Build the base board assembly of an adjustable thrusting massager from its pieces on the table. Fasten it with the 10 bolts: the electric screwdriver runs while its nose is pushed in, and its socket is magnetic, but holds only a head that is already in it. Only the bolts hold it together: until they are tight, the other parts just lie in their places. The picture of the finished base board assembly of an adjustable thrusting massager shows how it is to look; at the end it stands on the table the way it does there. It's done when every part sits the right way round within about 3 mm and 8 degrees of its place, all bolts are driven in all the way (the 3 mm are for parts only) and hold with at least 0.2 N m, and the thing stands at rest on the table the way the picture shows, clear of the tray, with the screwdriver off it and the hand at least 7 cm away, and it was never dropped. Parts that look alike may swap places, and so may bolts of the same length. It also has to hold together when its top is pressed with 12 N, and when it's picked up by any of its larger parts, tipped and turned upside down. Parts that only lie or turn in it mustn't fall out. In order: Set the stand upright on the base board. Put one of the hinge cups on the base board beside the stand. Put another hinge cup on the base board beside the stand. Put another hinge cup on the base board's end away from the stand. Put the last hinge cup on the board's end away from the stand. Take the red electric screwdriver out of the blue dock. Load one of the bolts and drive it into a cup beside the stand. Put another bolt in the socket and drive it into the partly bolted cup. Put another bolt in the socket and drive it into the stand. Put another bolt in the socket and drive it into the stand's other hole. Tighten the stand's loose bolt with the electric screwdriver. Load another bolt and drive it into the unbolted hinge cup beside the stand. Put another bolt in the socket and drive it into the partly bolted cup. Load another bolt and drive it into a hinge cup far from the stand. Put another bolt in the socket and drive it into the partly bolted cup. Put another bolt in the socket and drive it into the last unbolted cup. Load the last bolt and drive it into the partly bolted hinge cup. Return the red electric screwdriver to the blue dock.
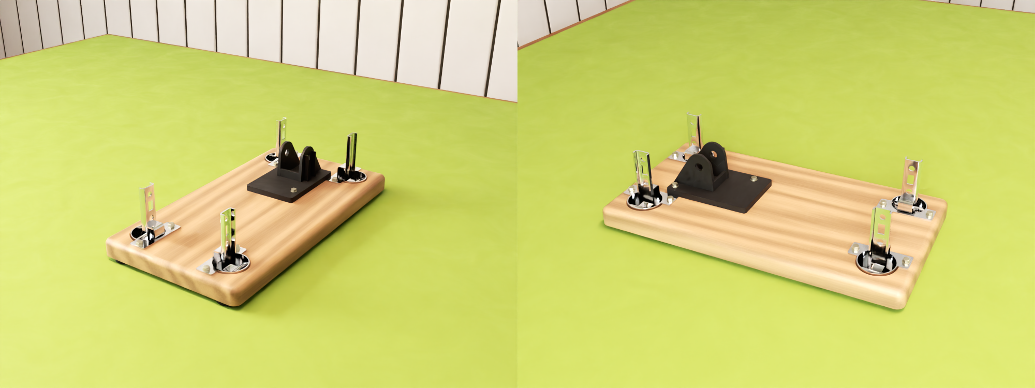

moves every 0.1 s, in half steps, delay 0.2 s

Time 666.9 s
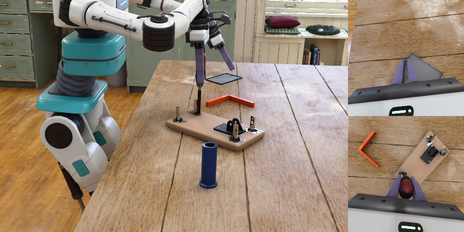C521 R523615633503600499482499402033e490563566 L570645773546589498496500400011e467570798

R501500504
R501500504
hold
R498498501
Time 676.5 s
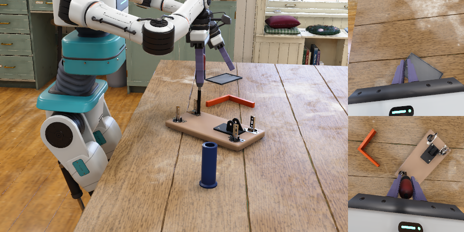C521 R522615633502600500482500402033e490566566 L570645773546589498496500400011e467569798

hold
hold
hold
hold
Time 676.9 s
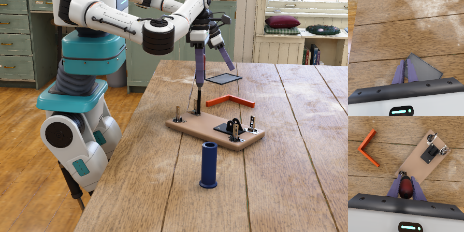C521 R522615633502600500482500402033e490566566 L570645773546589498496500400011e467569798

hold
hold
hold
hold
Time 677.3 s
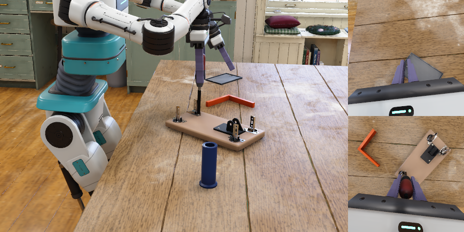C521 R522615633502600500482500402033e490566566 L570645773546589498496500400011e467569798

hold
hold
hold
hold
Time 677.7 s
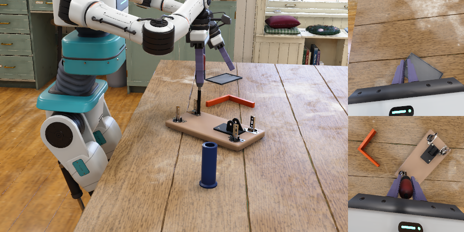C521 R522615633502600500482500402033e490566566 L570645773546589498496500400011e467569798

hold
R500498500
hold
R500500500
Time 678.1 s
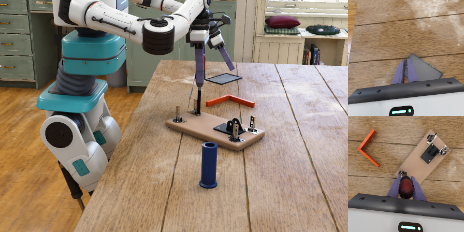C521 R522615633502600500482500402033e490566566 L570645773546589498496500400011e467569798

hold
R502502501
hold
hold
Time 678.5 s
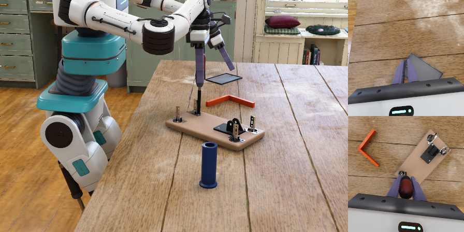C521 R522615633502600499482500402033e490566567 L570645773546589498496500400011e467569798

R500500500
R498500499
hold
R495500497
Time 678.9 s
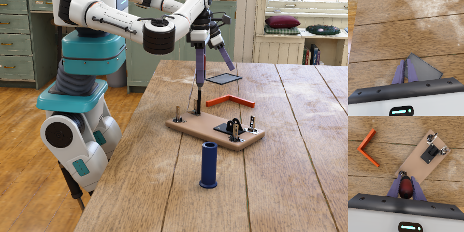C521 R523615633501600499482499402033e491565567 L570645773546589498496500400011e467569798

hold
hold
hold
R500500500
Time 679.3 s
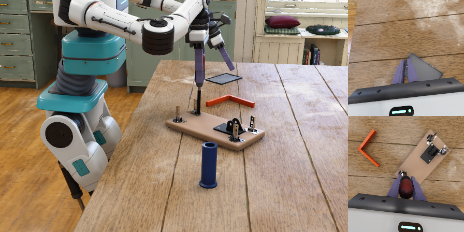C521 R522615633502600500482500402033e490566566 L570645773546589498496500400011e467569798

hold
R500500500
hold
hold
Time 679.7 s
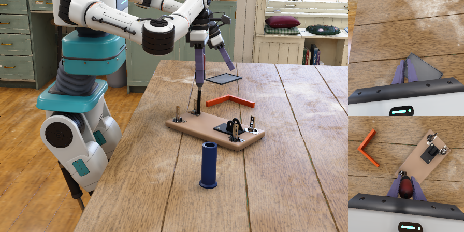C521 R522615633502600500482500402033e490566566 L570645773546589498496500400011e467569798

hold
hold
hold
R500500500
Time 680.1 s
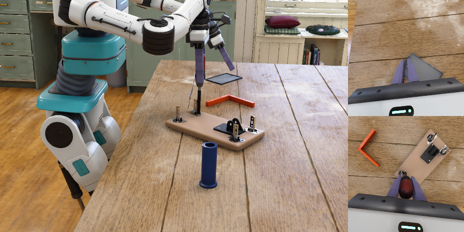C521 R522615633502600500482500402033e490566566 L570645773546589498496500400011e467569798

R502504501
R502508501
R502508499
hold
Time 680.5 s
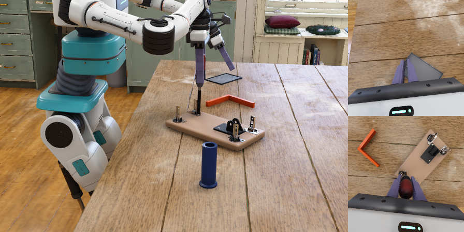C521 R522615633501600499482499402033e490566567 L570645773546589498496500400011e467569798

R502508499
hold
R501508498
hold
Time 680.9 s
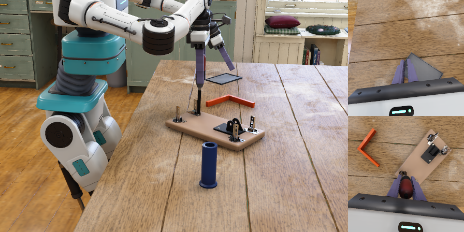C521 R523616634501600500482500402033e490566567 L570645773546589498496500400011e467569798

R501510498
hold
hold
hold
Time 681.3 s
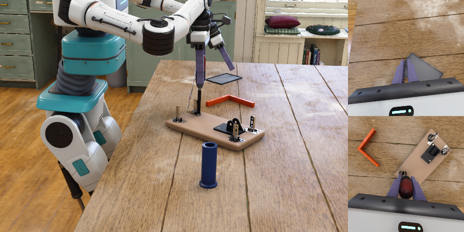C521 R523616634501600500482500402033e490566567 L570645773546589498496500400011e467569798

hold
hold
R501510498
hold
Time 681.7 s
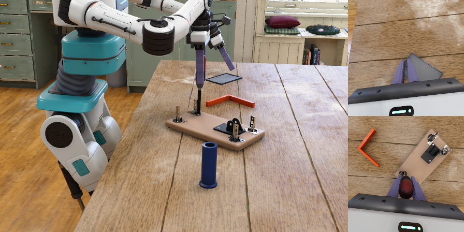C521 R523616634501600500482500402033e490566567 L570645773546589498496500400011e467569798

hold
hold
hold
hold
